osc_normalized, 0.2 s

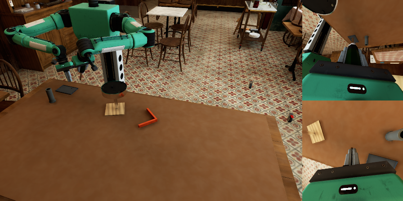R 481 -19 160, 23 32 -92, 32 -92 -24, 2. L 597 192 337, -35 -50 -79, 82 -57 0, 33. Base. Camera 1484 879 864, -78 -23 -59, -29 96 0

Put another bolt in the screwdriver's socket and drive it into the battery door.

[0.164, 0.220, 0.117, 0.023, -0.225, 0.335, 1.00, -0.004, -0.003, 0.000, 0.000, 0.000, 0.000, 0.99, 0.000, 0.000, 0.000]
